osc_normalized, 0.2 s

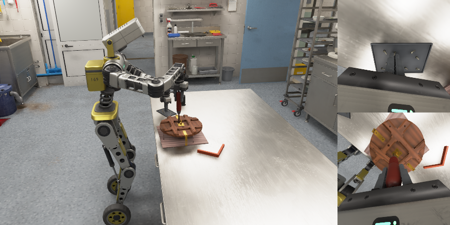R 452 -151 253, 0 0 -100, 87 -50 0, 31. L 405 225 15, 0 0 -100, 28 -96 0, 2. Base. Camera 214 -1779 926, 10 90 -42, 99 -11 -1

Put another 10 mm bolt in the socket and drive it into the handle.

[0.002, 0.000, -0.018, 0.000, 0.000, 0.000, 1.00, 0.002, 0.000, 0.037, 0.000, 0.000, 0.000, 1.00, 0.000, 0.000, 0.000]
